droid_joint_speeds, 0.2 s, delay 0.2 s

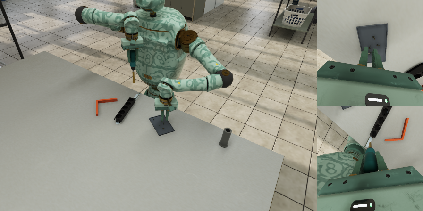R joints 123 10 -84 114 149 -110 85, 330 20 298, 0 0 -100, 82 -57 0, 32. L joints 69 65 -73 121 105 -105 -55, 416 294 62, 0 0 -100, 61 -80 0, 13. Torso joints 258. Base. Camera 1184 724 866, -66 -41 -63, -54 84 3

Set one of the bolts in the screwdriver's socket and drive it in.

[0.00, 0.00, 0.00, 0.00, 0.00, 0.00, 0.00, 0.80, -0.01, 0.00, 0.00, 0.00, -0.02, 0.02, -0.01, 0.88, 0.000, 0.000, 0.000, 0.00]
